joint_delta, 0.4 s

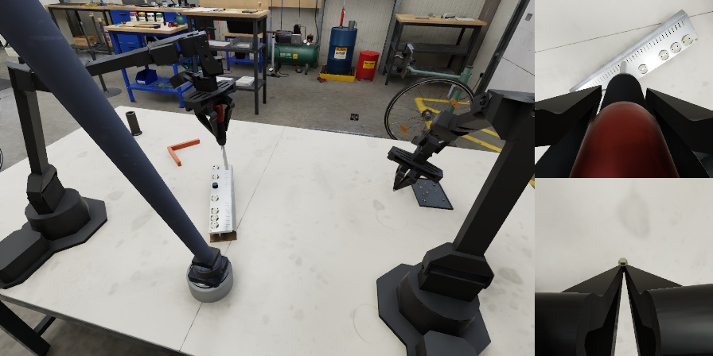R joints -2 7 117 20 58 -3, 409 -427 57, 2 28 -96, 18 94 28, 2. L joints 63 16 63 2 96 137, 264 66 251, 1 -8 -100, -96 26 -3, 34. Camera -310 -211 571, 77 20 -60, 26 -97 1

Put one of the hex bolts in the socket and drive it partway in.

R583477535620505607498 L500500500500500500490
